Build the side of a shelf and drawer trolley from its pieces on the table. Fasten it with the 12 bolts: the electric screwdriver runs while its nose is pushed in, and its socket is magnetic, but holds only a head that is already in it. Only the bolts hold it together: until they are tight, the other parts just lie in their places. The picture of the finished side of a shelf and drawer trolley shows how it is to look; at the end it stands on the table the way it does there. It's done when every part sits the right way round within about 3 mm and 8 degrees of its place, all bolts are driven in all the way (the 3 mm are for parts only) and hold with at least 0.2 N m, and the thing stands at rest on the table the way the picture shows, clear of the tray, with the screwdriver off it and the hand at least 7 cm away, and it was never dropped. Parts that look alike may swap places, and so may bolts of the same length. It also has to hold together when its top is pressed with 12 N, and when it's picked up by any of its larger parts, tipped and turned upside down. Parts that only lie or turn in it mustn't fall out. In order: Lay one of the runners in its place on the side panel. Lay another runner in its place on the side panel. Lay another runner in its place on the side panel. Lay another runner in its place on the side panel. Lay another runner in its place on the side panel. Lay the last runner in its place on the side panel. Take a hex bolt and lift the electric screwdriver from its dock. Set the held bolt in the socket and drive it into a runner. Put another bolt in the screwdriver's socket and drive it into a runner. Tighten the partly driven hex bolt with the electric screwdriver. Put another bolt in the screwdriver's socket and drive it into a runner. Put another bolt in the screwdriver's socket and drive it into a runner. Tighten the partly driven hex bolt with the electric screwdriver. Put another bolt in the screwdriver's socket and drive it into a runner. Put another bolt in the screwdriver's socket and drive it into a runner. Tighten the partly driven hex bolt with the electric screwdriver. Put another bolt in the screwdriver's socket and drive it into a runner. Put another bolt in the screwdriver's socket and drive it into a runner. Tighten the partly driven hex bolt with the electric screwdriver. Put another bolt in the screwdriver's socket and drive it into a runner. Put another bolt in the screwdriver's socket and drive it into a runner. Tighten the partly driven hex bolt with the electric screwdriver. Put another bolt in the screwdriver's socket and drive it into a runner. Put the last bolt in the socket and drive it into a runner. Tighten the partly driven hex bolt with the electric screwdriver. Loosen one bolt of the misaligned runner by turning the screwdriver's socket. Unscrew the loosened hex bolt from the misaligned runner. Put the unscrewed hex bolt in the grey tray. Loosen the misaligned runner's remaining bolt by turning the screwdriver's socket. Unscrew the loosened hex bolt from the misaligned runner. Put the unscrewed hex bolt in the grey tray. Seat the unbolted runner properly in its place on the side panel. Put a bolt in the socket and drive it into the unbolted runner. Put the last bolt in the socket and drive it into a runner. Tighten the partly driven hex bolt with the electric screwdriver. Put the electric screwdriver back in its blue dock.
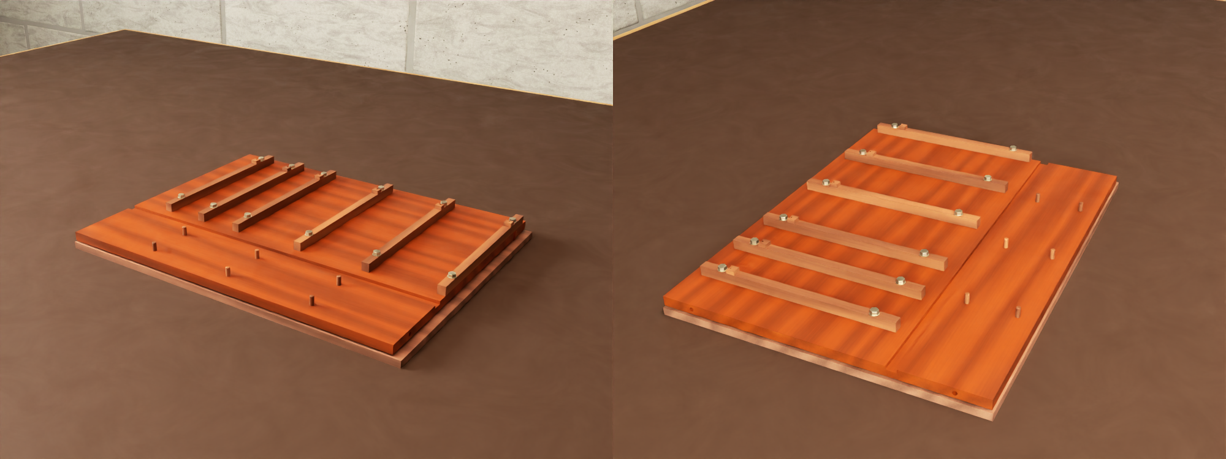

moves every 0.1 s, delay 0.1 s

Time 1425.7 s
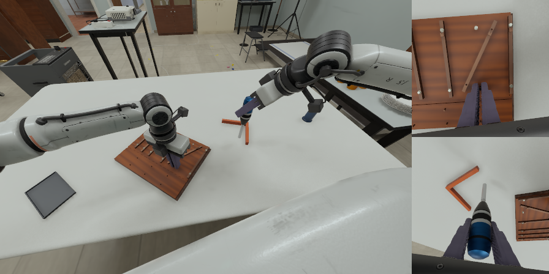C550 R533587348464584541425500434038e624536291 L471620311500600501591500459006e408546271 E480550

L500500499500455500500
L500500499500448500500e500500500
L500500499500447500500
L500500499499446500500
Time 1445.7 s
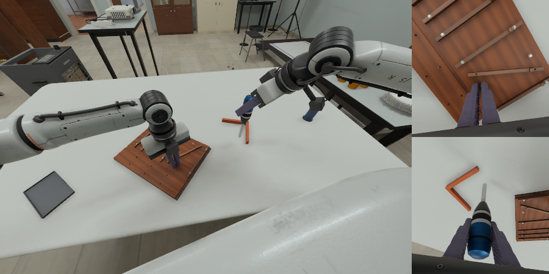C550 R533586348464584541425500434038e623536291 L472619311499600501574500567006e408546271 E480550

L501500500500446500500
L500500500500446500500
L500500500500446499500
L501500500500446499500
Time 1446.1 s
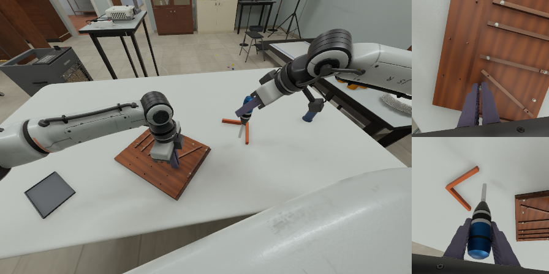C550 R533586348464584541425500434038e623536291 L472619313499600500500500600006e408548271 E480550

L501500500500447500500e500502500
L501500500500447500500
L501500500500446499500
L501500500500446499500
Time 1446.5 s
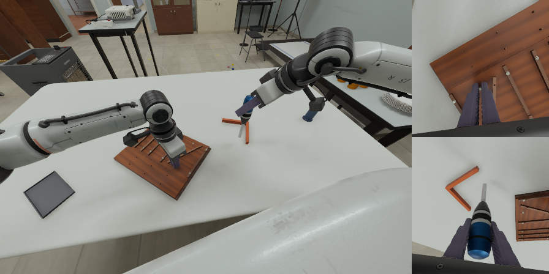C550 R533586348464584541425500434038e623535291 L471618313499600499427500568006e408549270 E480550

L501500500500446499500e500504499
L501500500500446500500
L501500500500446500500
L501500500501446499500
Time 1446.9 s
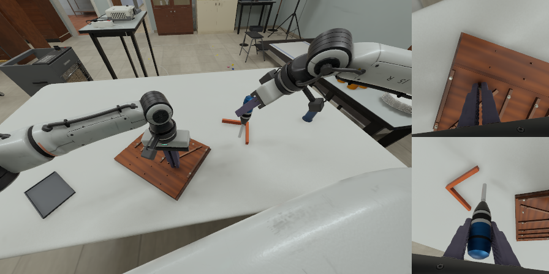C550 R533586348464584541425500434038e624535291 L470619313500600499400499492006e409552270 E480550

L500500500501446499500e498505498
L500500500500446499500
L500500500500446499500
L500500500500447500500e501505499
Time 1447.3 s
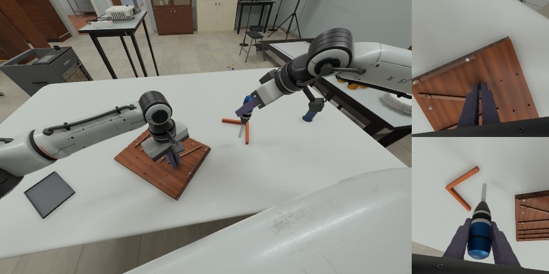C550 R533586348464584541425500434038e623535291 L469619312501600500439500421006e408554269 E480550

L500500500500447500500
L501500500500446500500
L500500500501456500514
L500500500501478500508
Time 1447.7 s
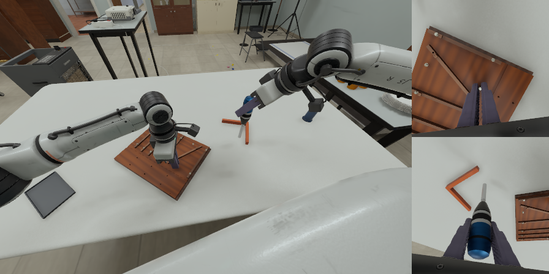C550 R533586348464584541425500434038e624536291 L470619311501600500515500401006e409558269 E480550

hold
hold
hold
hold
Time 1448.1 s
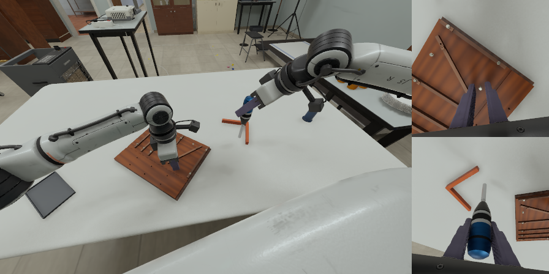C550 R533586348464584541425500434038e624536291 L470619311501600501526501403020e409559269 E480550

hold
hold
L500500500500500500504
hold
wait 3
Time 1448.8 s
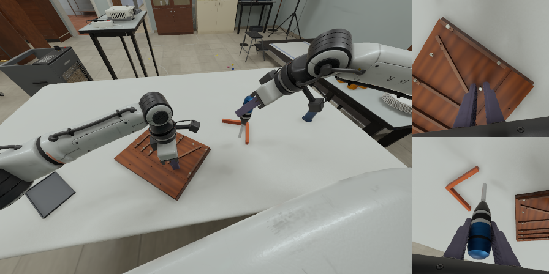C550 R533586348464584541425500434038e624536291 L470619311501600501526501403014e409559269 E480550

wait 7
L500500500500508500500
L500500499500530500500e498493501
L500500499500547500500
L500500500500553500500
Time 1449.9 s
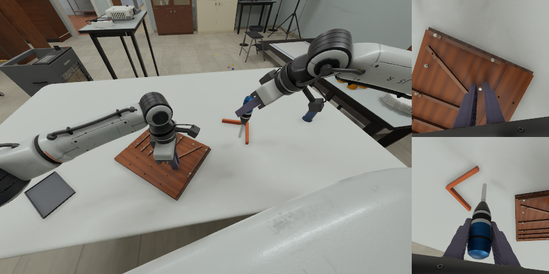C550 R533586348464584541425500434038e623535291 L469619311501600501495501400014e409558269 E480550

L500500500499554500500
L499500500500554500500e499491502
L500499500500554500500
L500499500500554500500
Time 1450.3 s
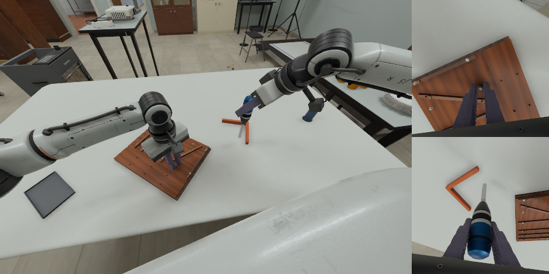C550 R533586348464584541425500434038e623535291 L469619312501600500423501436014e408554269 E480550

L501500500500554500500
L500500500500554500500
L500500500500554500500e500492501
L500500500500553500500
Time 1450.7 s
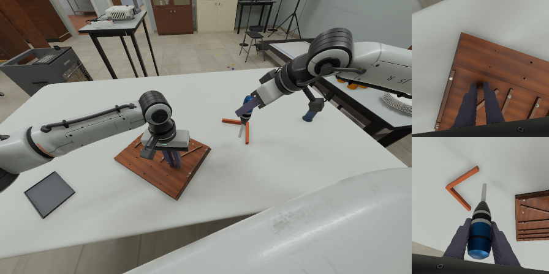C550 R533586348464584541425500434038e623536291 L470619313501600499401501513014e408552270 E480550

L500499500500553500500
L500500500500554500500
L500500500501554500500
L500500500501554500500e500493501
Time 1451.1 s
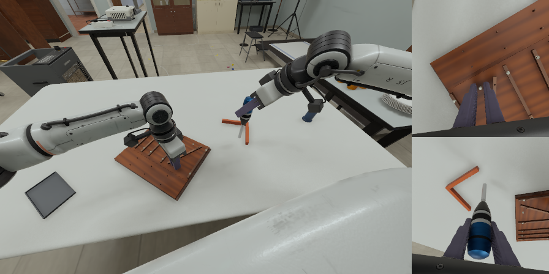C550 R533587348464584541425500434038e624536291 L471619313500600499443501582014e408551270 E480550

L499499500500554501500
L499499500500554501500
L500500499500554500500
L500500499500554500500
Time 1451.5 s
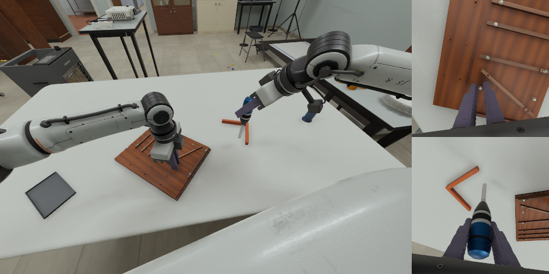C550 R533587348464584541425500434038e623536291 L472620312498600500522501598014e409549271 E480550

L499500500500553500500e499495500
L500500500500553500500
L500500500500554500500
L500500500500554500500
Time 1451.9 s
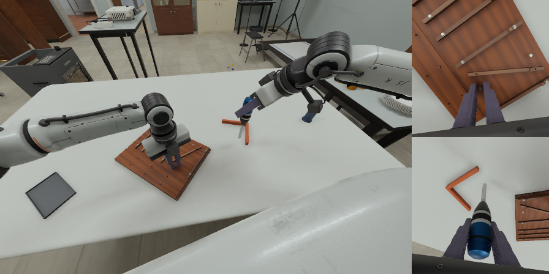C550 R533587348464584541425500434038e624536291 L472620311499600501587501550014e409547271 E480550

L500500500500554500500
L500500500500554500500e499495500
L500499501500545500500
L500499501500524500500
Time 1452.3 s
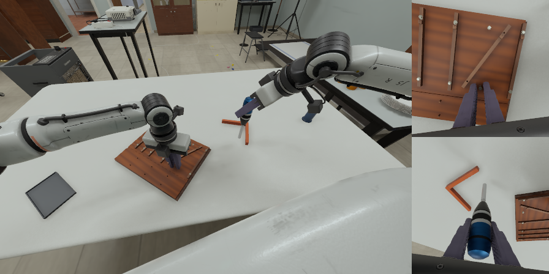C550 R533587348464584541425500434038e624536291 L471620311499600501596501472014e408546271 E480550

hold
hold
L500500499500500500486
hold
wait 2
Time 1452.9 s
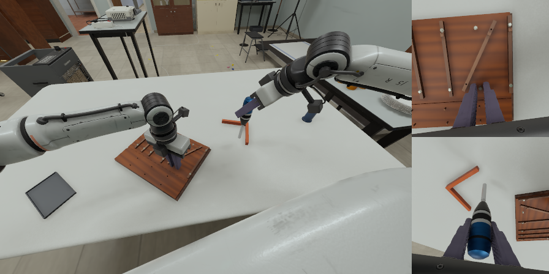C550 R533587348464584541425500434038e624536291 L471620310499600501591501459014e408546271 E480550

hold
hold
L500500500500491500500
L500501500500470500500
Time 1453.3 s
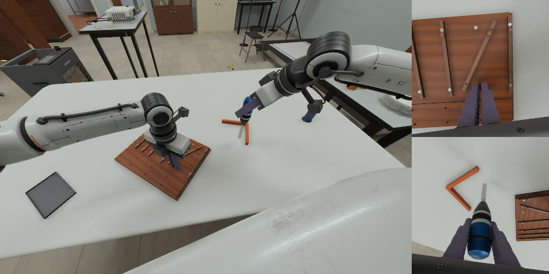C550 R533587348464584541425500434038e624536291 L471620310500600501591501459006e408546271 E480550

L500501500500453500500e499501500
L500501500500447500500
L500501499500446500500
L500501499500446500500
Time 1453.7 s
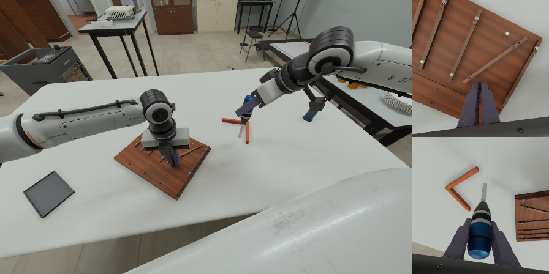C550 R533585348464584541425500434038e623535291 L472618311499600501598501520006e408544271 E480550

L500501499500446500500
L500501499500446500500e500502499
L500501499500446500500
L500501499500447500500
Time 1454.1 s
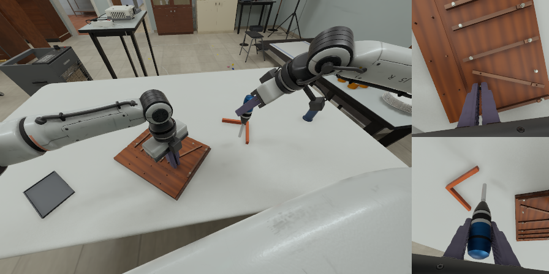C550 R533586348464584541425500434038e623535291 L472619312499600500551500586006e408547271 E480550

L500501499499447500500e500503500
L500501499499446499500
L500501499500446500500
L500501499500446500500
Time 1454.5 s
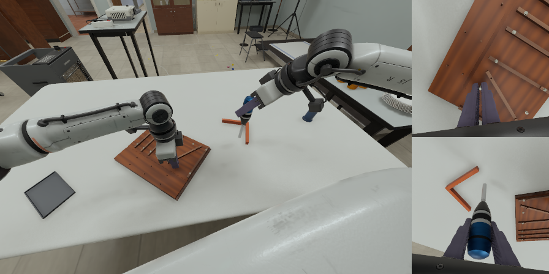C550 R533586348464584541425500434038e623535291 L471619313499600499472500596006e408548270 E480550

L500501499499446500500e500503499
L501501499499446499500
L501501499500446500500
L501501499500447500500
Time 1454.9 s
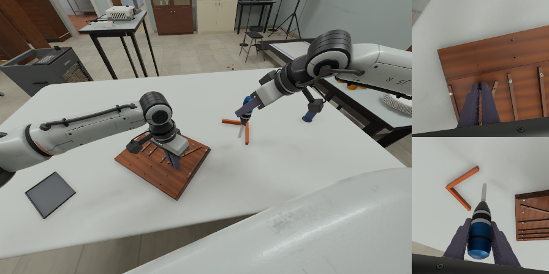C550 R533587348464584541425500434038e624536291 L470619313500600499410500544006e408551270 E480550

L500501499500447499500e499505499
L500501499500446499500
L500501499499446499500
L500501499499446500500
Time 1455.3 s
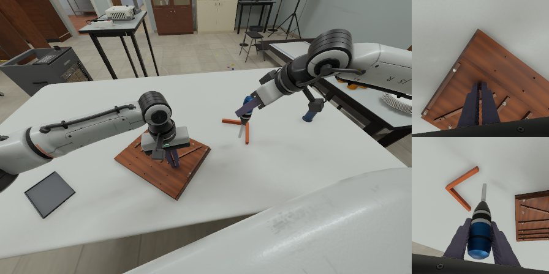C550 R533586348464584541425500434038e624536291 L469619313501600500407501463006e408553270 E480550

L500501499500446500500e501504500
L500501500500446500500
L500501500500446500500
L500501500500446500500
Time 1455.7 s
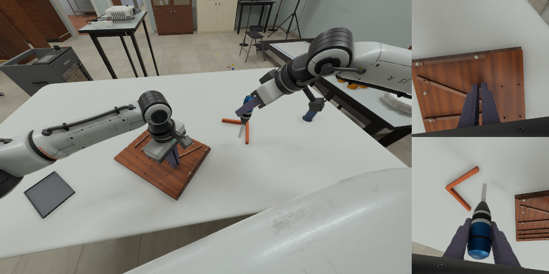C550 R533586348464584541425500434038e623535291 L469618312501600500464501407006e408555269 E480550

L500501500500455500500
L500501500500476500500e500501499
hold
hold
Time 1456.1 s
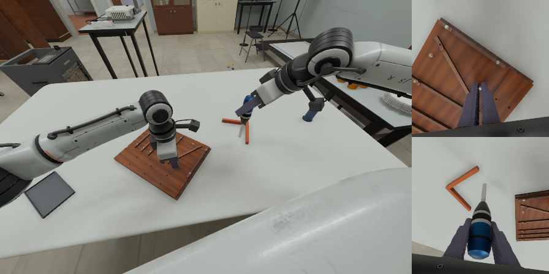C550 R533586348464584541425500434038e623535291 L470619311500600501526500403006e409558269 E480550

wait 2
L500500500
hold
L500499500
hold
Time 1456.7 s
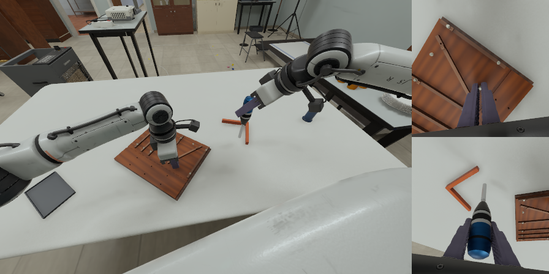C550 R533586348464584541425500434038e624536291 L470619311500600501526501404006e409558269 E480550

L500498500
hold
hold
hold
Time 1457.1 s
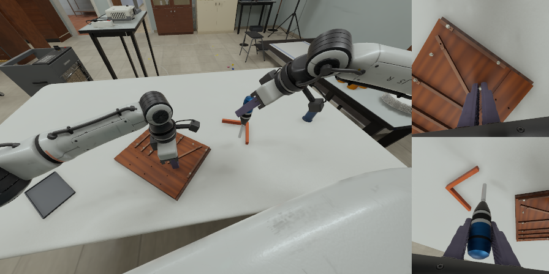C550 R533586348464584541425500434038e624536291 L470619311500600501526500403006e409558269 E480550

hold
hold
hold
hold
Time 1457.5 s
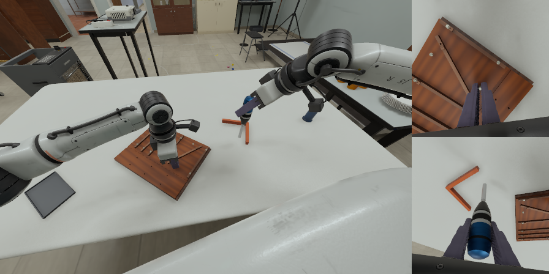C550 R533586348464584541425500434038e624536291 L470619311500600501526500403006e409558269 E480550

hold
hold
hold
hold
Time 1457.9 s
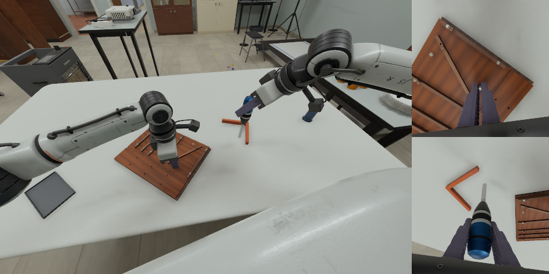C550 R533586348464584541425500434038e624536291 L470619311500600501526500403006e409558269 E480550

hold
hold
hold
hold
